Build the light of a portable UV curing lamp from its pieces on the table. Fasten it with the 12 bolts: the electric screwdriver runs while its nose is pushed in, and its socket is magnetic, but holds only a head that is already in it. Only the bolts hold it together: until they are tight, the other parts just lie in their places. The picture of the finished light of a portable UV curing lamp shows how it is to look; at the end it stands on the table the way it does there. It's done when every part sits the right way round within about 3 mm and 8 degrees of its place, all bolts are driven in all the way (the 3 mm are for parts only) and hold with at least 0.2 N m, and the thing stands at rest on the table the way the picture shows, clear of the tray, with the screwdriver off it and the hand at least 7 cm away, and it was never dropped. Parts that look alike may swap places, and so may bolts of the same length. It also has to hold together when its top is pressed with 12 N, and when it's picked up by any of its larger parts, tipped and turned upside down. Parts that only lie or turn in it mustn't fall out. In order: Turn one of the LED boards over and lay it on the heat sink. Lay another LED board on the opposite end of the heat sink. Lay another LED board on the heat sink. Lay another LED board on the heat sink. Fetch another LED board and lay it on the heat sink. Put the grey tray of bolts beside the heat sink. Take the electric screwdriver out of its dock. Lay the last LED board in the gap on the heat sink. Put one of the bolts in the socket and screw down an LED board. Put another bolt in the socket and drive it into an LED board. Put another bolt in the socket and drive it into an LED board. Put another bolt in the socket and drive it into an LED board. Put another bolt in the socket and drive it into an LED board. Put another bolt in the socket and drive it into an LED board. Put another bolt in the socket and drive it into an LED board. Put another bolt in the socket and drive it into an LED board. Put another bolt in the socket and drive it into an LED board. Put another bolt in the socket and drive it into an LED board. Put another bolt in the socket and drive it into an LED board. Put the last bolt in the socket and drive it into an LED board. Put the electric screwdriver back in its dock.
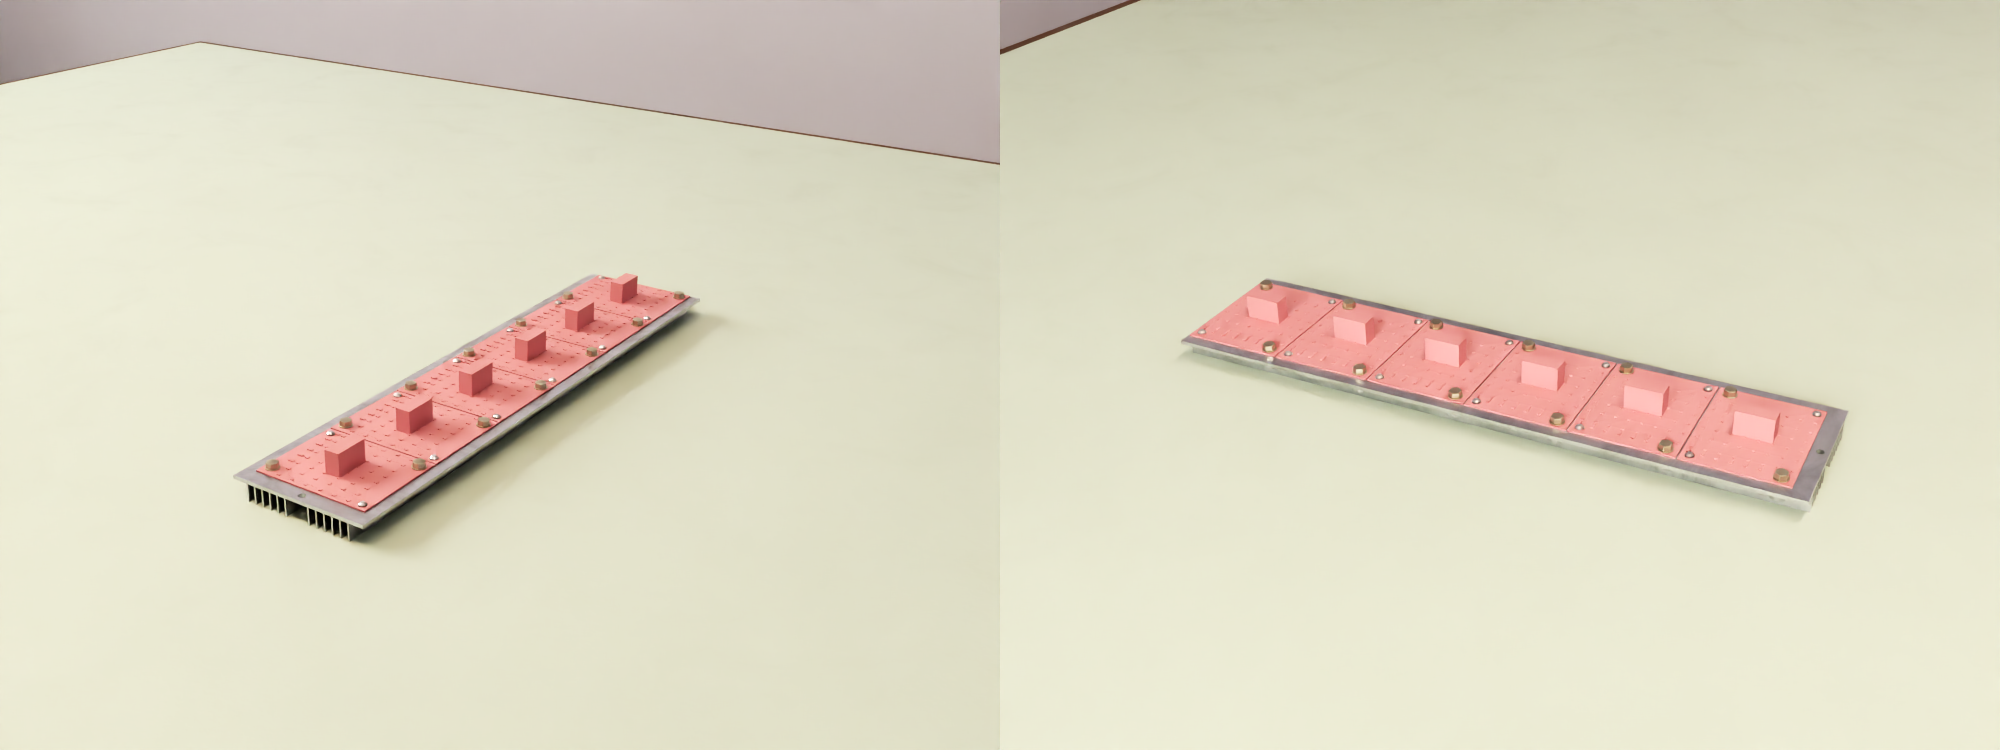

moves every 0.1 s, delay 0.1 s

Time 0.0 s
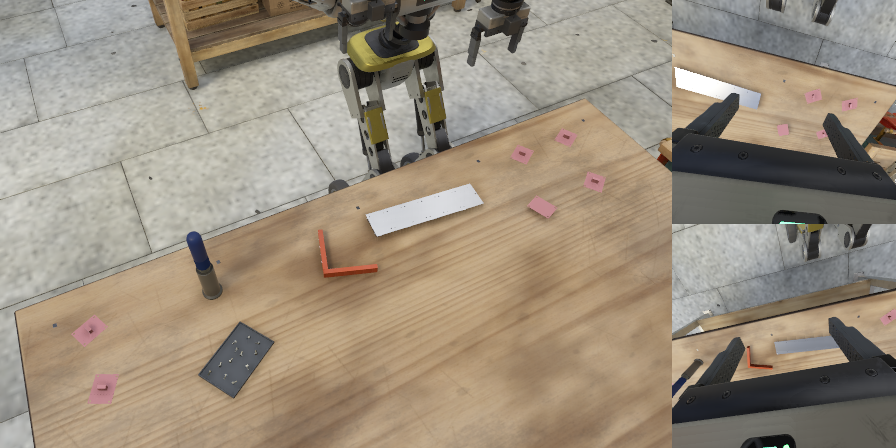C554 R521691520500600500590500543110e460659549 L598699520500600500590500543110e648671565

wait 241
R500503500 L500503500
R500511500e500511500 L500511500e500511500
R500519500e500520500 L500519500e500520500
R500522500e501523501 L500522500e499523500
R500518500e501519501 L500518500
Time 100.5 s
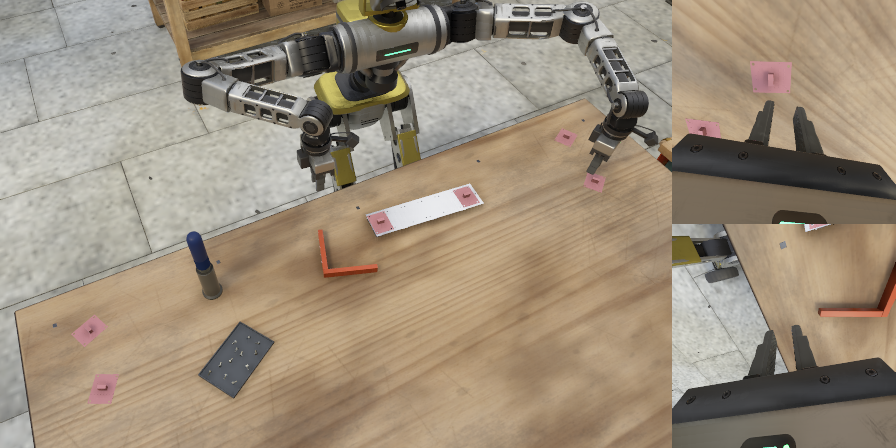C554 R492752464500600500534500406021e426697494 L678765488499600500440499420027e663701558

L515509503500488499500
L507509501500494499500
L502507500500498500503
L500504500
L500501500500501500496
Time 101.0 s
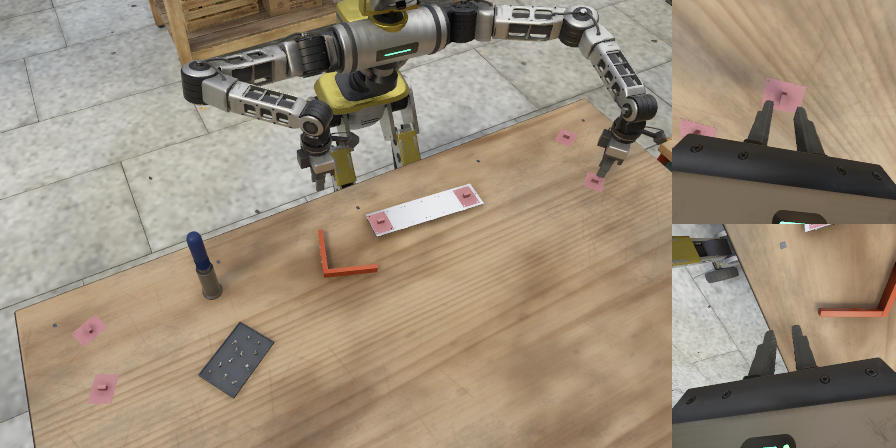C554 R492752464500600500534500406021e426697494 L684769489499600500454500411030e663703558

hold
hold
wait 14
L500501500
L500504500
L499507501
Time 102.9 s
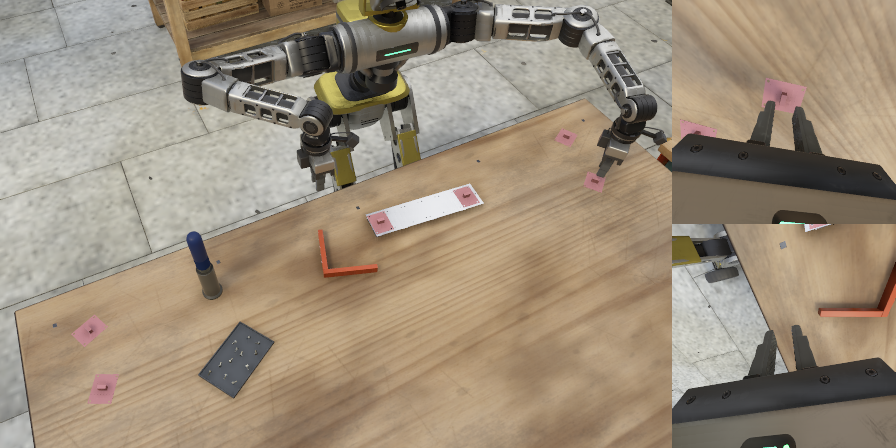C554 R492752464500600500534500406021e426697494 L684769489500600500453500412024e663703557

L499512500
L500515500500499500500e499502497
Re499500501 L501516500
L501515500
L500512501
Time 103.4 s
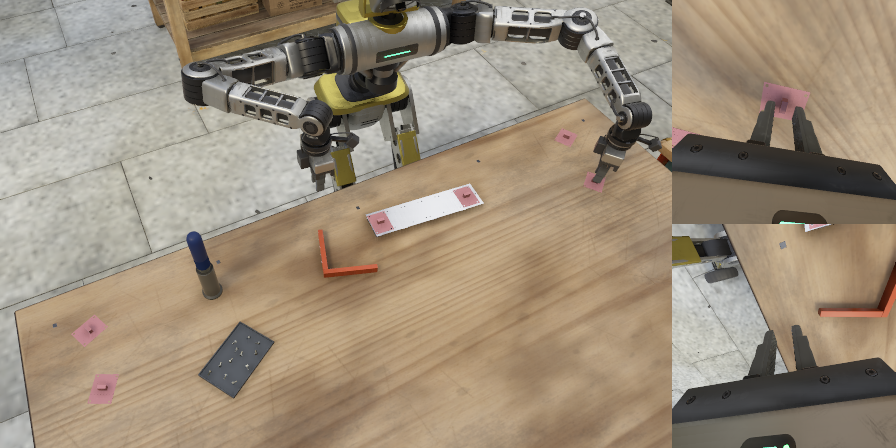C554 R492752464500600500534500406021e426698494 L684775489500600500454500411024e663704556

L500508501
L500503500
hold
hold
L500500500500500500476
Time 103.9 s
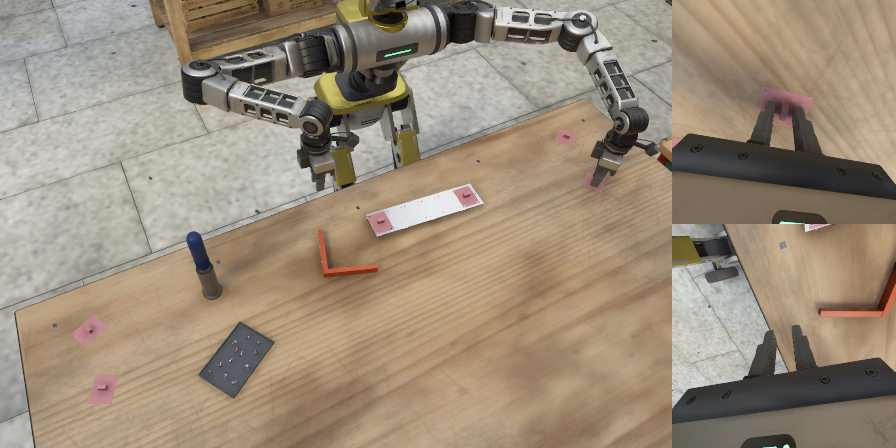C554 R492752464500600500534500406021e426697494 L684779489500600500454500411024e663705556

hold
hold
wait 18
L500498500
L500495500
L499490500
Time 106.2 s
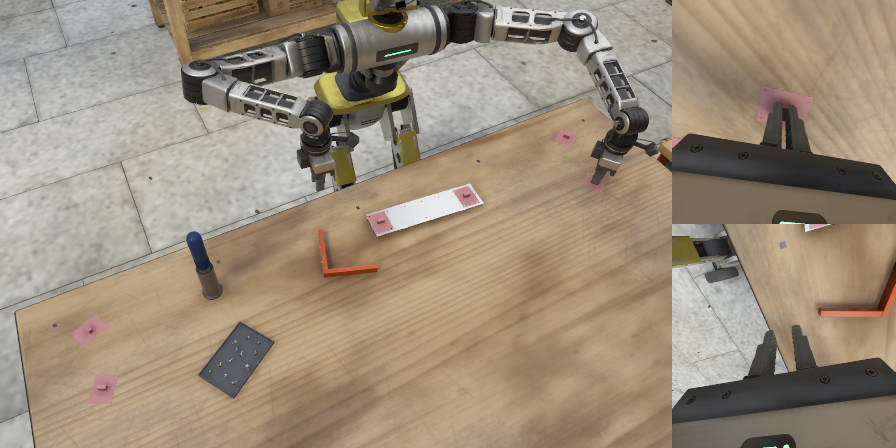C554 R492752464500600500534500406021e426697494 L683779489500600500454500411006e663705556

L498484500500501500500
L493481499500505500500
L485482497500510500500
L474486495500516500500
L463491493500523500500
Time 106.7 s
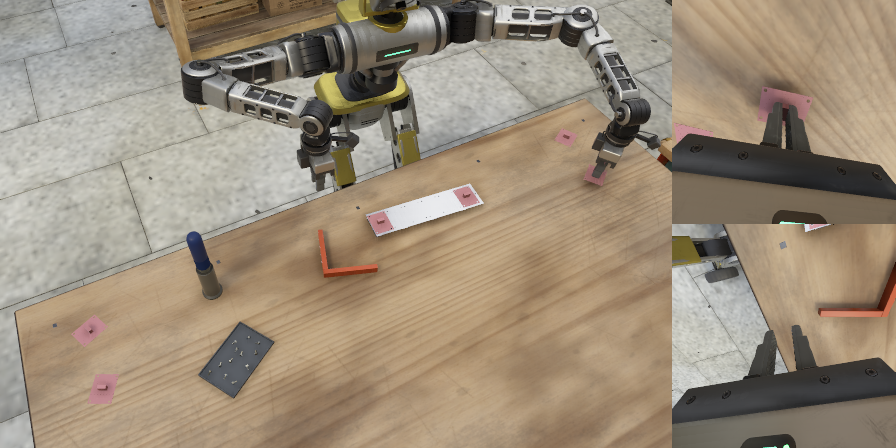C554 R492752464500600500534500406021e426697494 L680771489500600500447500415006e663702558

L456495491500528500500
L453497489501531500500
L451499488501532500500
L449500490500533501500
L448500491500533501500
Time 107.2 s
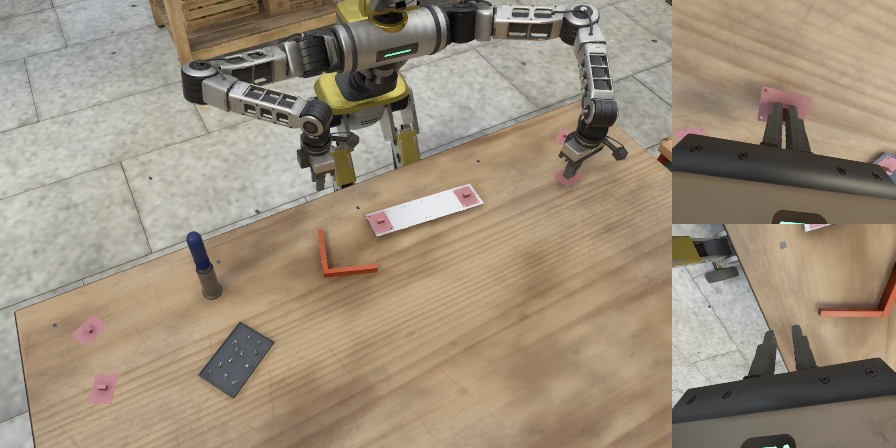C554 R492752464500600500534500406021e426697494 L657768484501600501412501453006e662700555

L449500491500533501500e493494481
L449500491500533500500
L449498490500532500500
L448498490500532501500
L448498490500532501500
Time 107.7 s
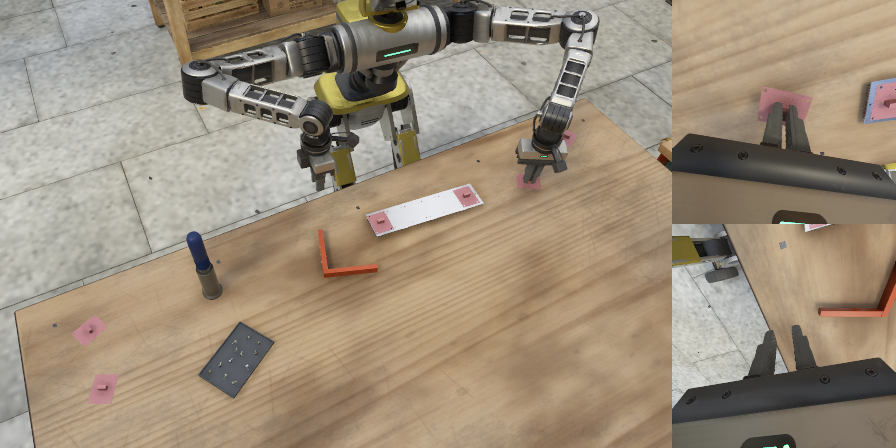C554 R492752464500600500534500406021e426697494 L629768480501600501401501513006e658698544

L449498490500533501500
L449499489500533500500e479496469
L448500489500532500500
L448500489500532501500
L452501490500530501500
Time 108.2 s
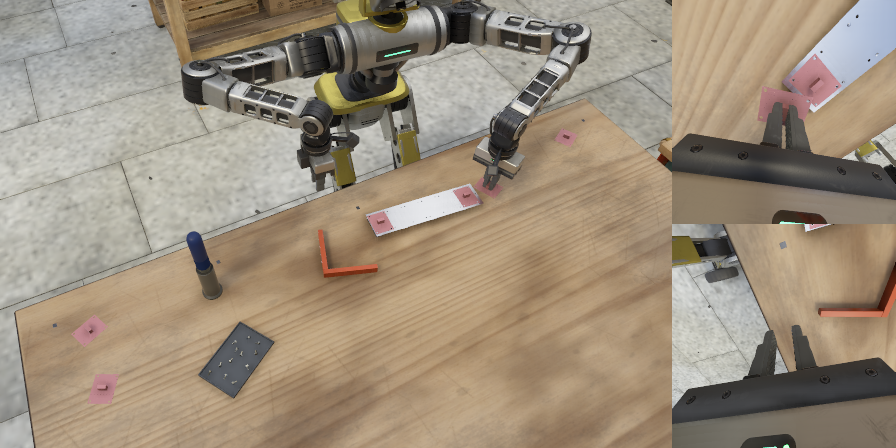C554 R492752464500600500534500406021e426697494 L601767474501600501427500568006e647697527

L458504491499527500500
L467507493499521500500
L478510496500514501500
L488511498500508501500
L496509499
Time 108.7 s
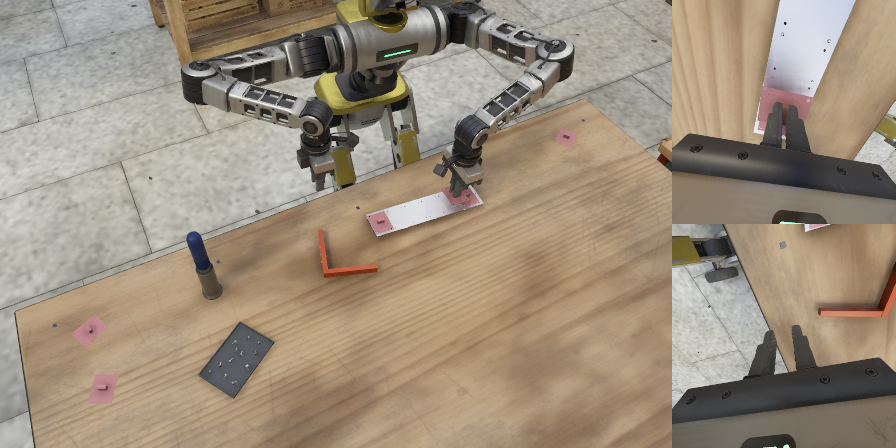C554 R492752464500600500534500406021e426697494 L580770471500600500463500593006e635700515

L499506500
hold
hold
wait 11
L500501500
L499502500
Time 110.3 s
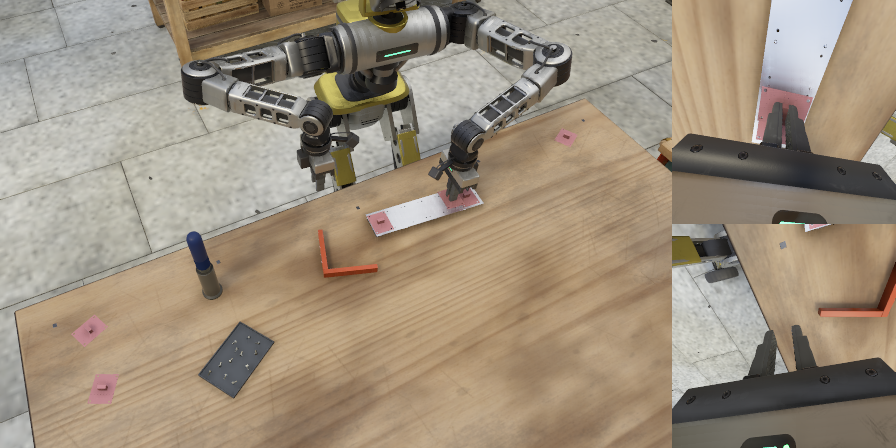C554 R492752464500600500534500406021e426697494 L579772471500600500465500594006e634701515

L499504501
L499505501
L500505500e499499499
L500505500
L500504500
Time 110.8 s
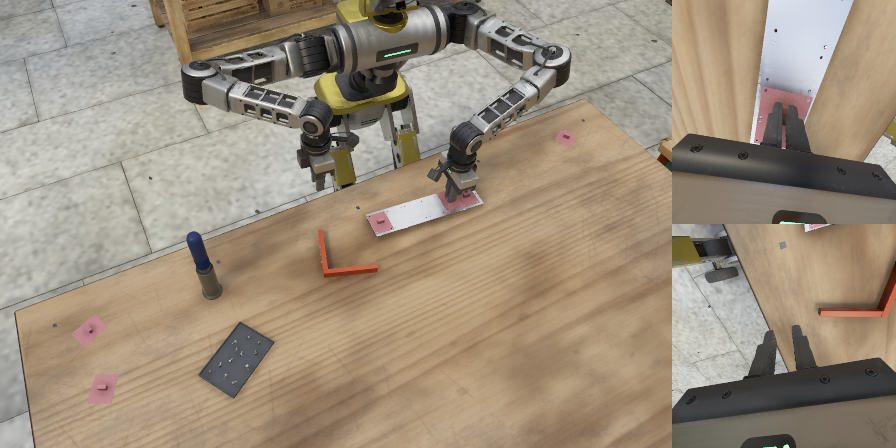C554 R492752464500600500534500406021e426697494 L579775471500600500465500594006e634702514

L500504501
L500503500
L500503500
L500503500
hold
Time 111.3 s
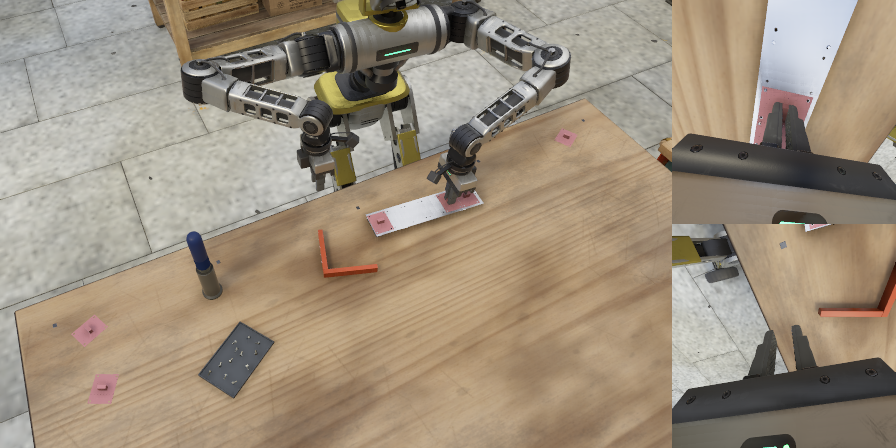C554 R492752464500600500534500406021e426697494 L579776471500600500465500594006e634702514

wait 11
L500502501500501500515
hold
hold
hold
L500499500
L500497499
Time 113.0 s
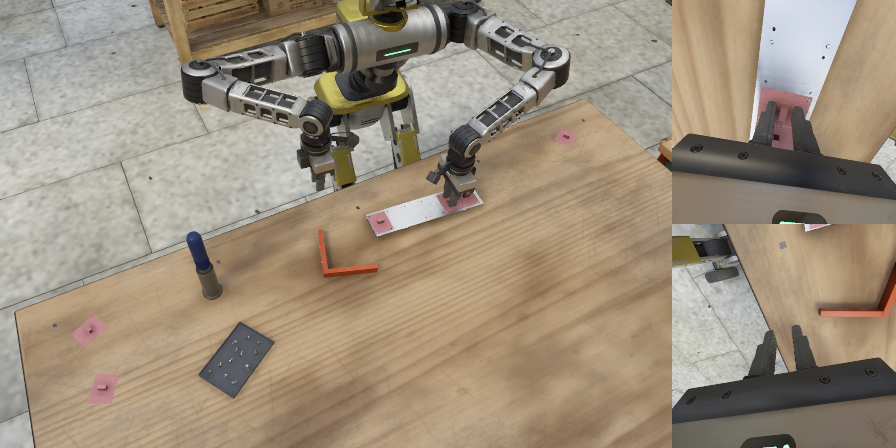C554 R492752464500600500534500406021e426697494 L579777471500600500466500594021e633702514

L501493499
L501488500
L500485500
L500483500
L500484500
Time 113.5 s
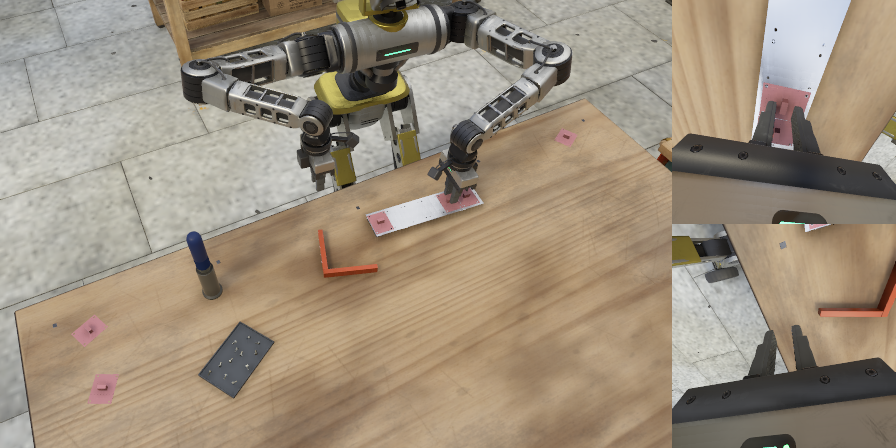C554 R492752464500600500534500406021e426697494 L579772471500600500466500594021e634700515

L500488500
L500492500
L500496500
hold
hold
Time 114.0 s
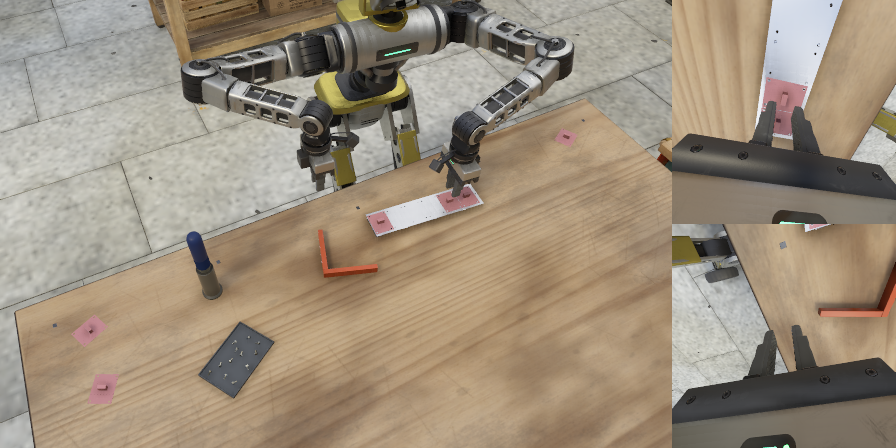C554 R492752464500600500534500406021e426697494 L579766471500600500466500594021e634697515

hold
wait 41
L503500502500497500500
L509499506500494500500
L518499512500488500500
L528499517500483500500
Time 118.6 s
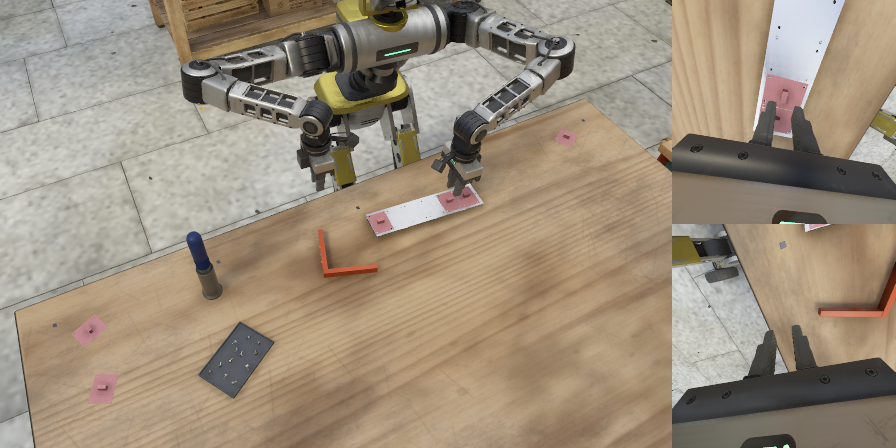C554 R492752464500600500534500406021e426697494 L581766472500600500462500593021e636697517

L536499522500478500500
L541498526500474500500e531495536
L543498530500472500500
L544498531501471500504
L544499530501471500500
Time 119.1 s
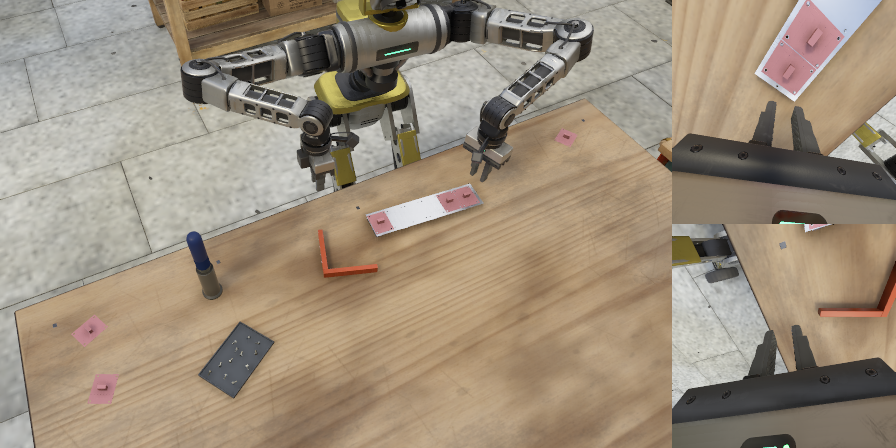C554 R492752464500600500534500406021e426696494 L600765484500600499427500569021e651695533

L544499527500471500497
L544499527500471500500
L543499529501472500500e513505548
L543498530501472499500
L543498530501472499500
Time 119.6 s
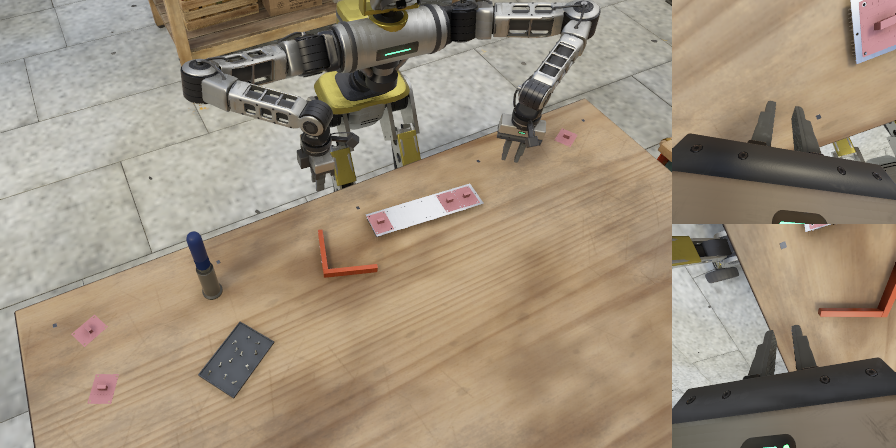C554 R492752464500600500534500406021e426697494 L624765499499600500402499521022e663698560

L544499530501471500500
L544500530500471500504
L544499530500472499500
L544498530501472499497
L544498530501471500500
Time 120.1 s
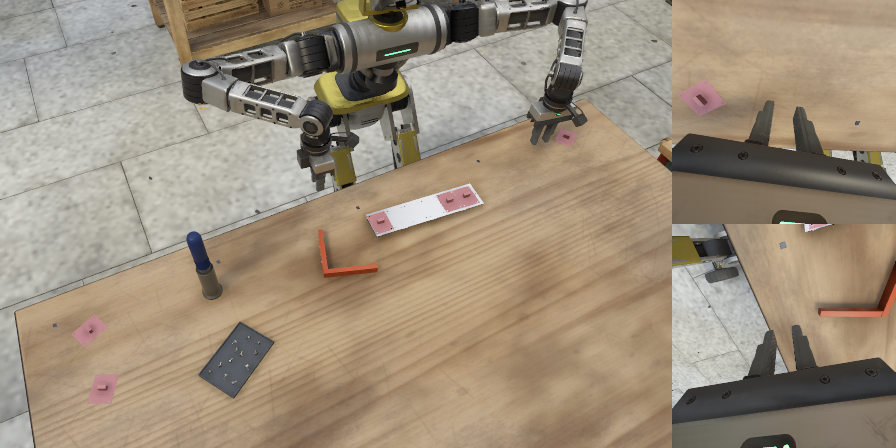C554 R492752464500600500534500406021e426697494 L648764515500600500405500468026e664706586

L544499530500471500500
L541502528500474499500
L535505524501478500500
L526508518501483500500e495509512
L518510512500488499500
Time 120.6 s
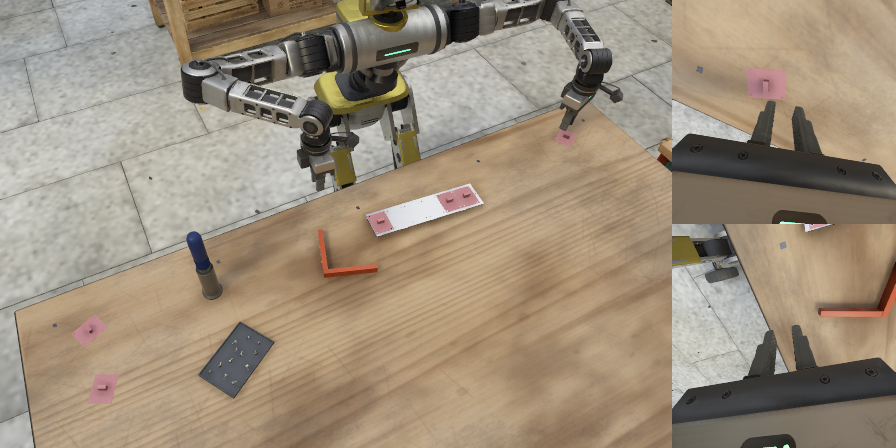C554 R492752464500600500534500406021e426697494 L670765530499600500432499426023e660713602

L510509506500494499500
L503507502
L500505500
L500502499500500500500
hold
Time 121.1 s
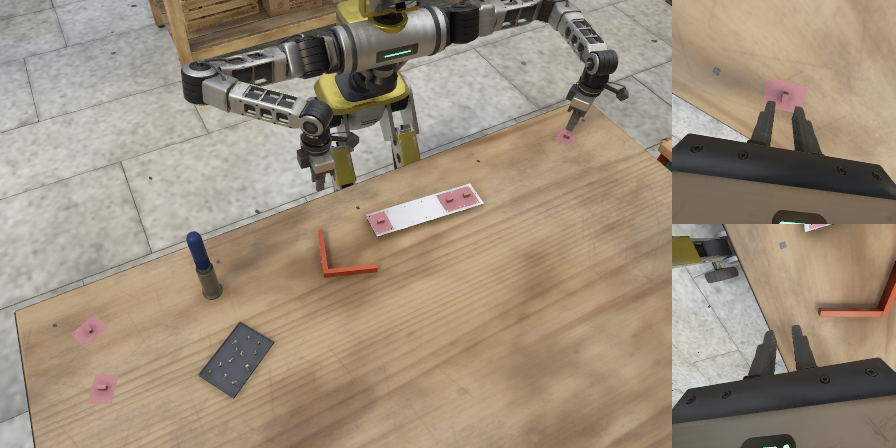C554 R492752464500600500534500406021e426697494 L675769534500600500441500419023e659715604

L500500500
hold
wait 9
L500503500
L499507500
L499512500
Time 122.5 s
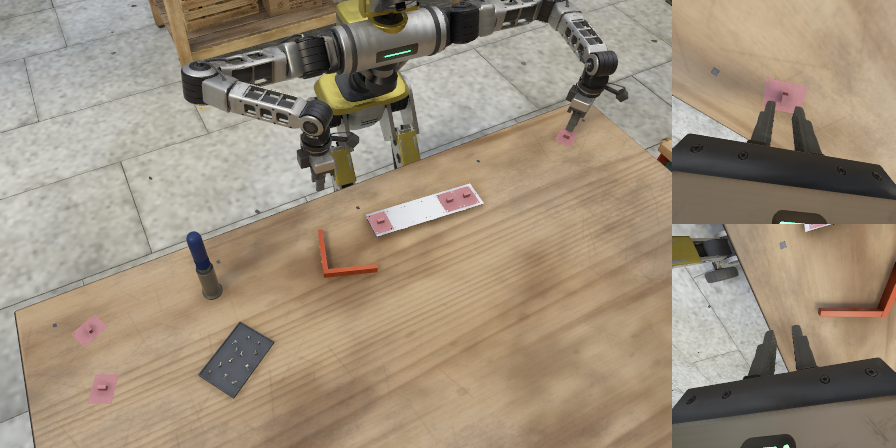C554 R492752464500600500534500406021e426697494 L675770534500600500441500419023e659715604

L500515500
L500516500
L500515500
L500511500500499500500
L500507500
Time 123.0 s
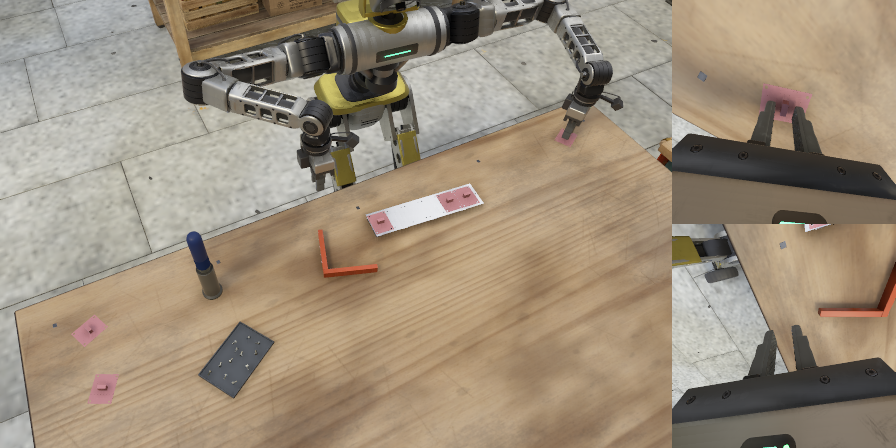C554 R492752464500600500534500406021e426697494 L675778534500600500441500419023e659715603

hold
L500501500
L500500500500500500476
hold
hold
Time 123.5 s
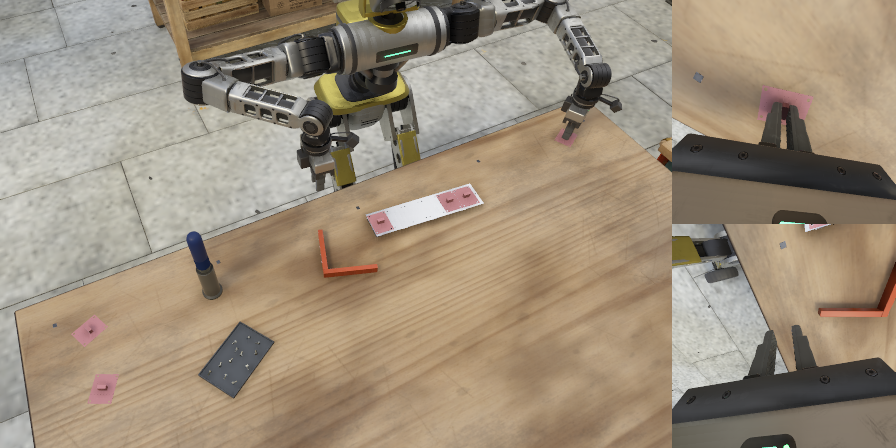C554 R492752464500600500534500406021e426697494 L675779534500600500442500418007e659715603

hold
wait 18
L500496500
L501492500
L500486499500501500500
L496483498500502500500
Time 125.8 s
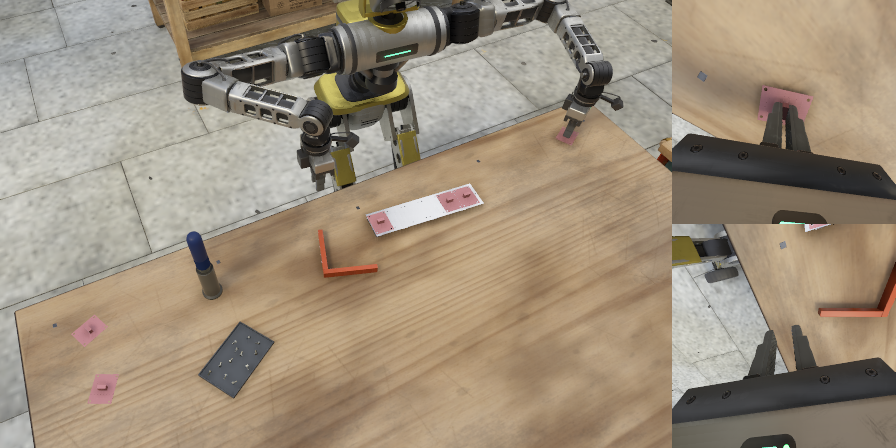C554 R492752464500600500534500406021e426697494 L675776534500600500442500419006e659715603

L489482494500506500500
L482484489500510500500
L474489482500516500500
L467495478500520500500
L460499475500523500500
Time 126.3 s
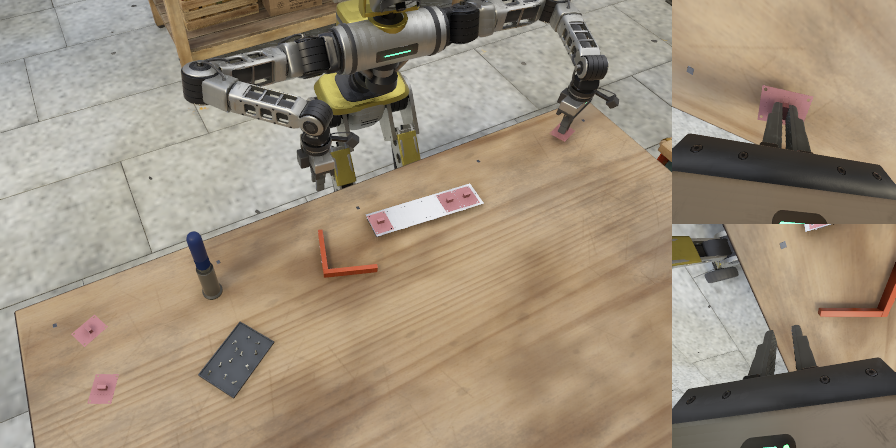C554 R492752464500600500534500406021e426697494 L666769528500600500427500431006e660713601

L456500473500525500500e509485471
L456500472500526501500
L457500472500525501500e507482461
Re499505501 L457499471500525501500
L457497470499525500500e501482453
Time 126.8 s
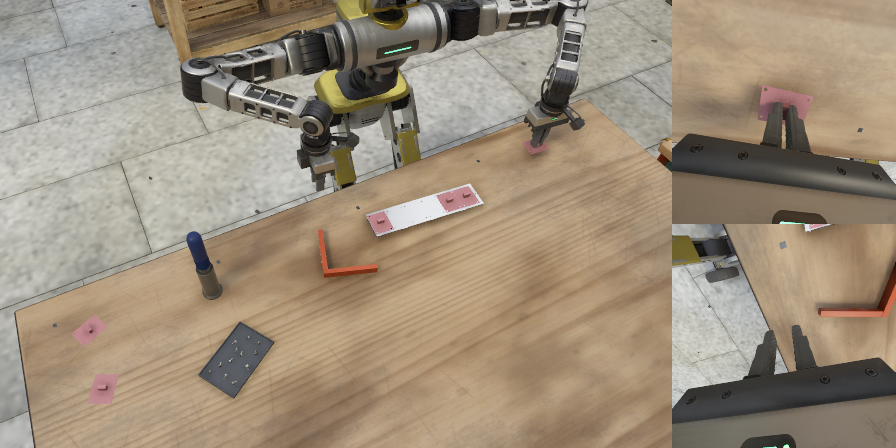C554 R492752464500600500534500406021e426695494 L643768513500600501404500471006e665706584

R499500500 L456498472500525500500
L456497472500525500500
L456501472500525501500e489488450
L457500471499526501500
L457499472500526500500
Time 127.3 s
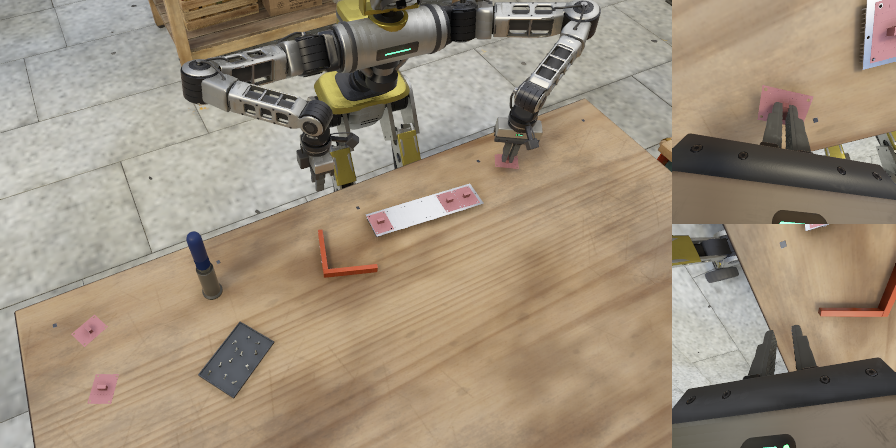C554 R492753465500600500534500406021e426697494 L619768498500600501402500519006e662698556

L457500473500525500500
L457501473500525501500
L457499472499525501500e473497458
L457500472499525501500
L457500472499525500500
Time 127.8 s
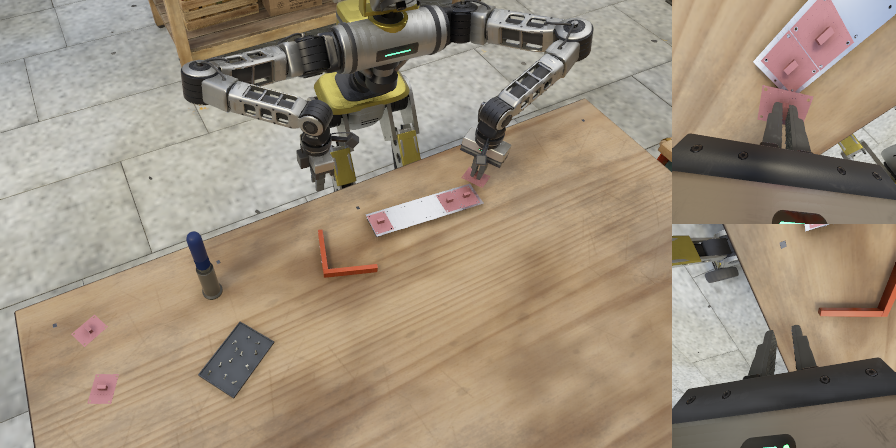C554 R492752464500600500534500406021e426697494 L595768483500600501422500562006e650695531

L457500472500525500500
L458499473500525500500
L462500476500522501500
L469503480499518501500
L478507486499513500500
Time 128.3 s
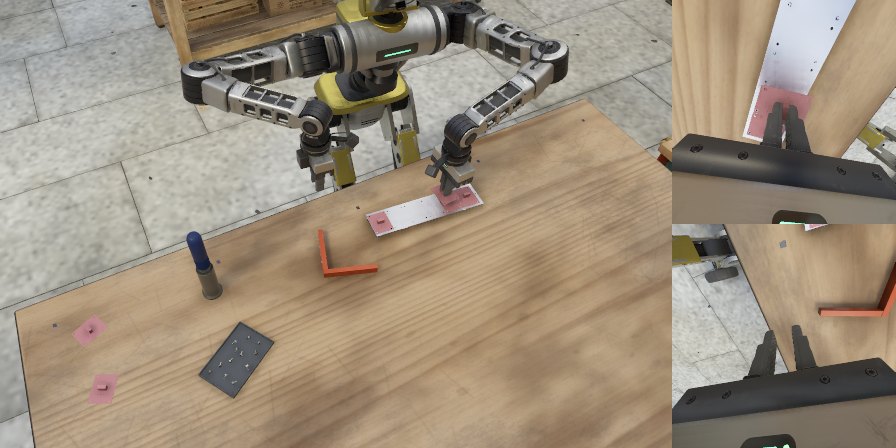C554 R492752464500600500534500406021e426697494 L573768470500600501456499590006e631698513

L487510492499508500500
L494509496
L498507499500501500500
L500504500
hold
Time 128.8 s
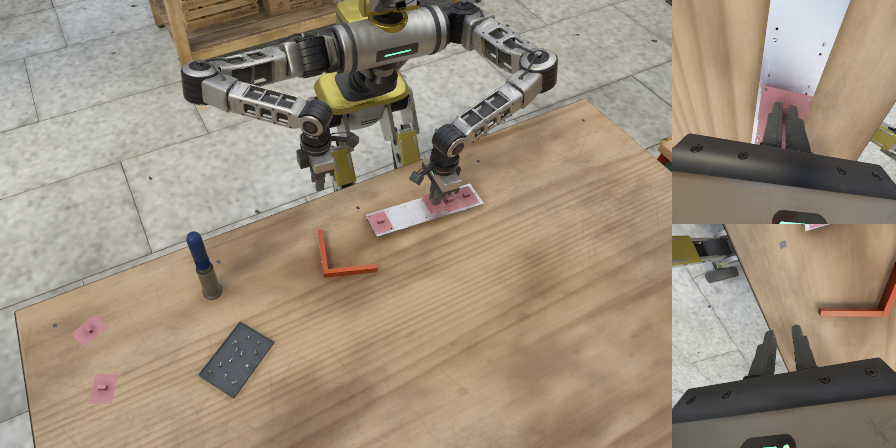C554 R492752464500600500534500406021e426697494 L568772467500600500466500594006e624701509

hold
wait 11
L499502500
L499504500
L499505500
L499505500e498499499
